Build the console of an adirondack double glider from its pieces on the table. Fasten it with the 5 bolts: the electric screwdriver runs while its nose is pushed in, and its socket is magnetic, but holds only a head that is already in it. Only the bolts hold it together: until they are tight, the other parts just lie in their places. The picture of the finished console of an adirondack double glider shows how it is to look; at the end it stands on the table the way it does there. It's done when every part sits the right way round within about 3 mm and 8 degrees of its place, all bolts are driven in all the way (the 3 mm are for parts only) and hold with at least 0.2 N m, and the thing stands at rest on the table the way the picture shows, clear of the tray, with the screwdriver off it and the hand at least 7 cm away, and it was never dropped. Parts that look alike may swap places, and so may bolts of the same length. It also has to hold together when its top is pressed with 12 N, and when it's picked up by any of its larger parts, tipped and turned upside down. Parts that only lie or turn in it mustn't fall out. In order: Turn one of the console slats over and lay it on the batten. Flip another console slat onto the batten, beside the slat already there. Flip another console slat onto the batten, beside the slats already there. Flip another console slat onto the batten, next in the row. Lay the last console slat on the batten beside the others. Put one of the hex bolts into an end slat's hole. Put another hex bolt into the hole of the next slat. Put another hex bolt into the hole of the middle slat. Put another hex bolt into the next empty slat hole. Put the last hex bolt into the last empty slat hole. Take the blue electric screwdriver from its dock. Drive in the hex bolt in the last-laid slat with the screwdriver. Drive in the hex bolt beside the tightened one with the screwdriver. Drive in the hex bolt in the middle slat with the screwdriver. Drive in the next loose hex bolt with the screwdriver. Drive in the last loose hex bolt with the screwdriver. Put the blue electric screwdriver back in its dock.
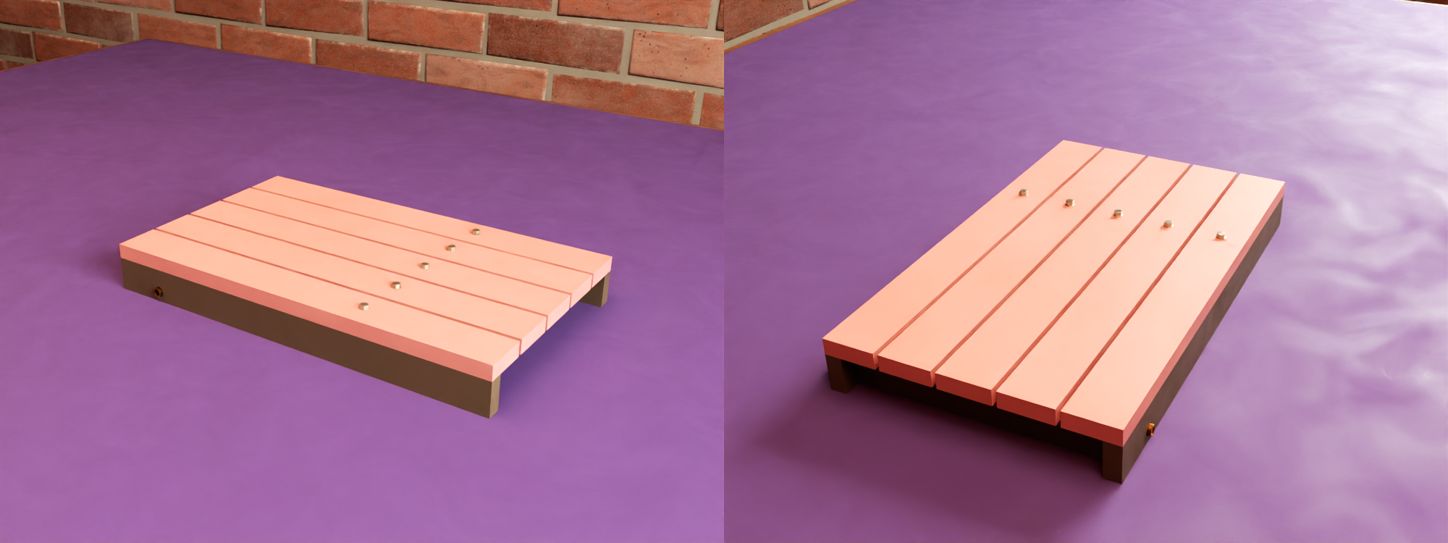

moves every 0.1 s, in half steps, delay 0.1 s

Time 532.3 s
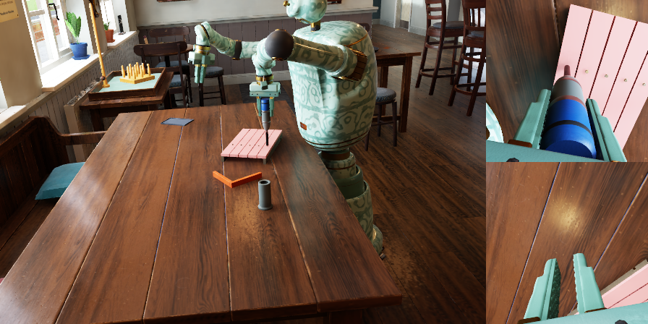C523 R442604736480598493576520562016e486580797 L514627669500600500404500529035e524549601

L501506498
hold
hold
hold
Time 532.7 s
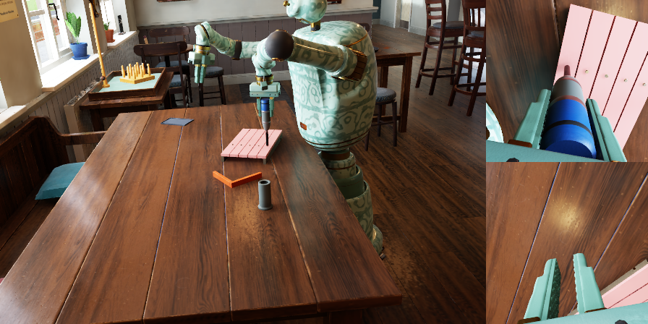C523 R442604736480598493576520562016e486580797 L513627669500600501404500529035e524549601

hold
L502506501
hold
hold
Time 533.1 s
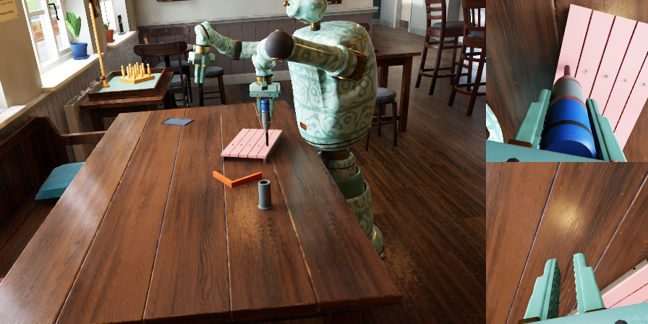C523 R442604736480598493576520562016e486580797 L513627669500600500404500529035e524549601

hold
hold
hold
L501506498
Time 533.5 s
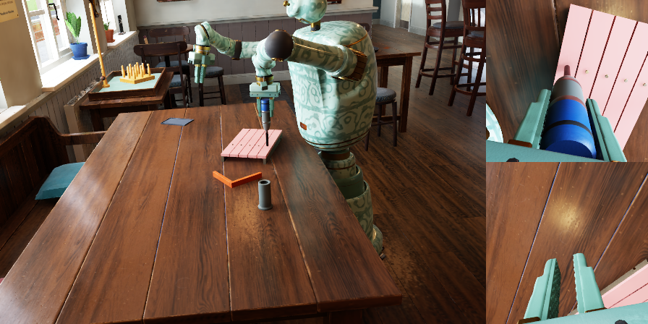C523 R442604736480598493576520562016e486580797 L513627669500600500404500529035e524549601

hold
hold
L502506501
hold
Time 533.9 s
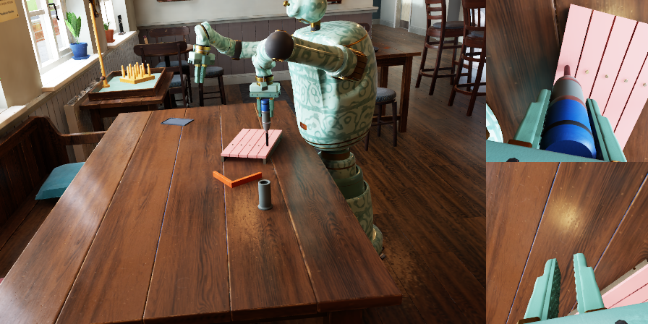C523 R442604736480598493576520562016e486580797 L513628669500600501404500529035e524550601

hold
hold
hold
hold
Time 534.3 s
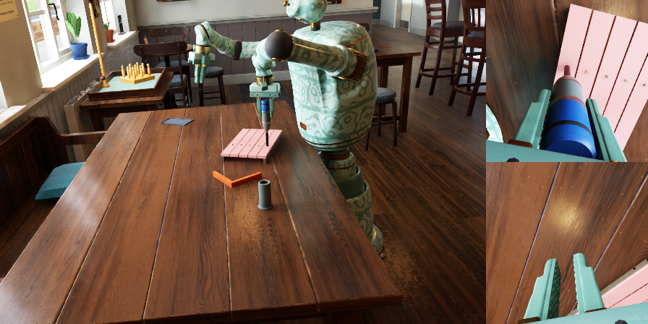C523 R442604736480598493576520562016e486580797 L513628669500600500404500529035e524549601

hold
hold
L501506498
hold
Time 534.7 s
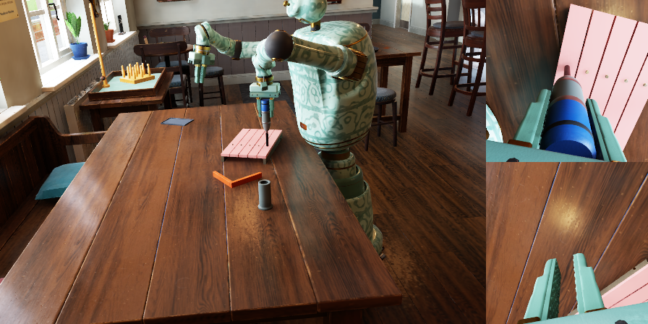C523 R442604736480598493576520562016e486580797 L513628669500600500404500529035e524550601

hold
L502506501
hold
hold
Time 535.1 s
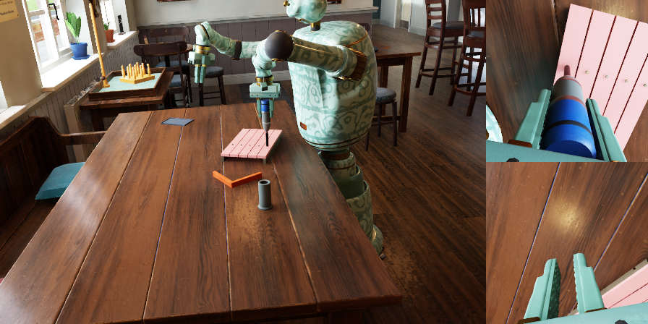C523 R442604736480598493576520562016e486580797 L513628669500600500404500529035e524550601

hold
hold
hold
hold
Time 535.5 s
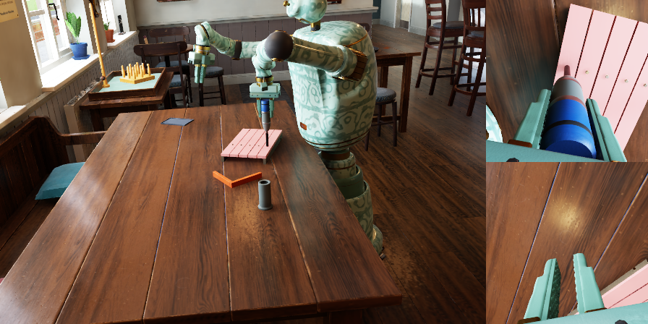C523 R442604736480598493576520562016e486580797 L513628669500600500404500529035e524550601

hold
L501506498
hold
hold
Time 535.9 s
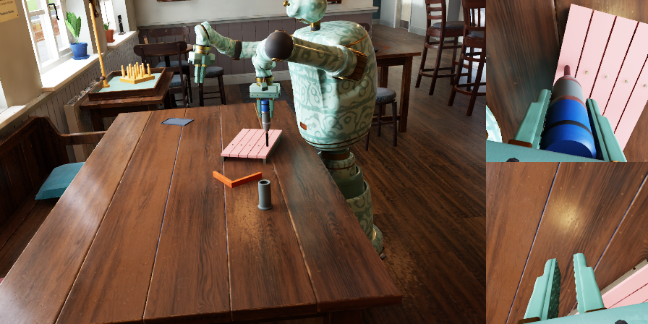C523 R442604736480598493576520562016e486580797 L513628669500600501404500529035e524550601

hold
L502506501
hold
Le500494503
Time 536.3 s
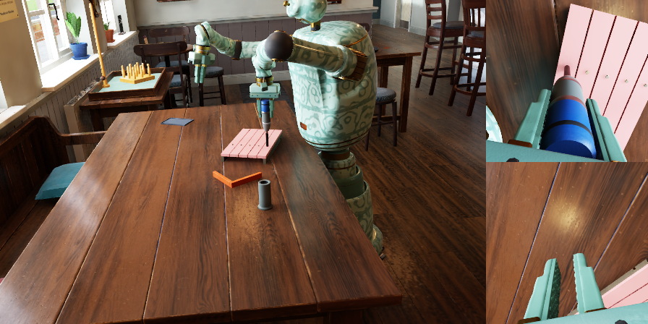C523 R442604736480598493576520562016e486580797 L513628669500600500404500529035e524550601

hold
hold
hold
hold
